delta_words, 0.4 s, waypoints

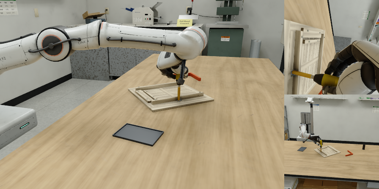R 156 272 992, 48 58 66, -80 -1 59, 24, tips 21 44 176, 34 90 178, 9 88 178, -15 61 79, -31 59 72. Base. Camera 1167, 0 34 94, 100 1 0

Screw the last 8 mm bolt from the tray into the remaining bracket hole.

R down 6 tipaway 0 close 14t505535487i497483495m499482492r500500500l501501500
